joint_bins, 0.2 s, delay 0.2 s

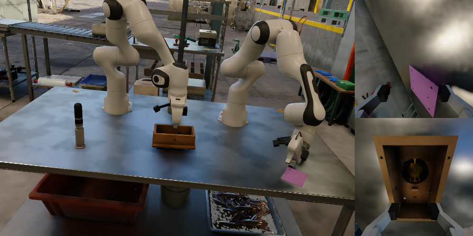R joints 13 18 32 134 -19 31 -35, 416 16 882, 2 1 -100, -100 -10 -2, 50. L joints -14 30 -12 128 94 42 -55, 571 540 810, 55 -41 -73, -58 43 -69, 80. Camera 1668 50 1460, -91 -2 -40, -6 99 9

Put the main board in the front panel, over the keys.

128 128 128 128 128 128 128 159 123 125 129 131 133 140 122 254
